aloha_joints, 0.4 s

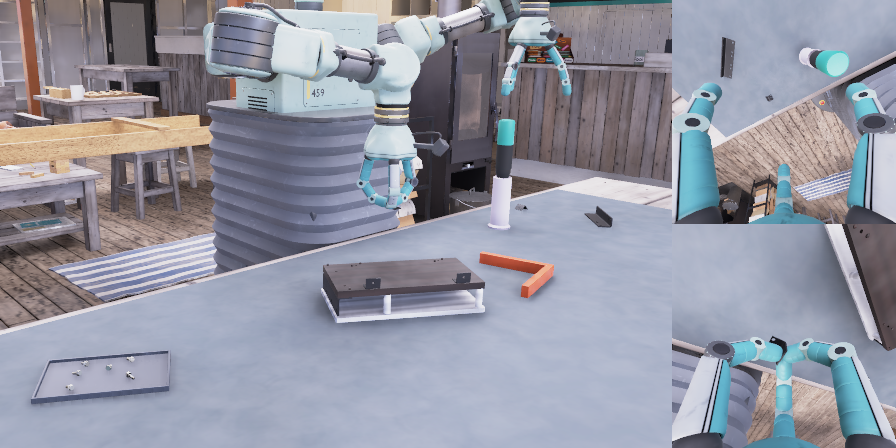R joints 94 35 -101 123 -122 97 -25, 399 -130 105, 0 0 -100, -11 -99 0, 0, tips 0 -11 132, 6 3 132, -6 4 132. L joints 130 65 -107 119 -108 122 -78, 373 331 295, 0 0 -100, 0 -100 0, 142, tips 0 82 147, 71 -41 147, -71 -41 147. Torso joints 306. Base. Camera 1189 -981 389, -71 65 -26, 67 74 1
[2.267, 1.128, -1.876, 2.082, -1.890, 2.121, -1.361, 1.00, 0.000, 0.082, 0.147, 0.071, -0.041, 0.147, -0.071, -0.041, 0.147, 1.643, 0.613, -1.765, 2.149, -2.121, 1.695, -0.442, 0.00, 0.000, -0.011, 0.132, 0.006, 0.003, 0.132, -0.006, 0.004, 0.132, 0.306, 0.000, 0.000, 0.000]

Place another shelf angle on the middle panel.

[2.267, 1.127, -1.876, 2.082, -1.891, 2.122, -1.360, 1.00, 0.000, 0.082, 0.147, 0.071, -0.041, 0.147, -0.071, -0.041, 0.147, 1.594, 0.700, -1.704, 2.122, -2.164, 1.765, -0.017, 0.00, 0.000, -0.005, 0.128, -0.003, -0.002, 0.125, 0.002, -0.001, 0.126, 0.306, 0.000, 0.000, 0.000]
